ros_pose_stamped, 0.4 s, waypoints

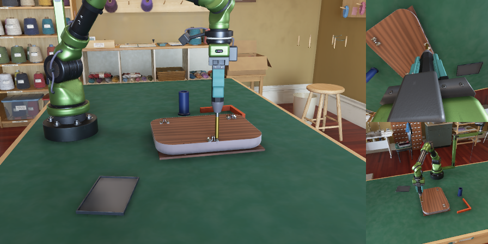R 425 -258 178, 0 0 -100, -25 -97 0, 32. Camera 200 -1078 375, 15 94 -32, 99 -16 -1
pose: {position: {x: 0.4247, y: -0.2576, z: 0.1784}, orientation: {x: -0.992, y: 0.124, z: -0.002, w: 0.000}}
gripper: {position: 0.0320}

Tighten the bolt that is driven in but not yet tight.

pose: {position: {x: 0.4248, y: -0.2588, z: 0.1776}, orientation: {x: -0.992, y: 0.124, z: -0.002, w: 0.000}}
gripper: {position: 0.0010}
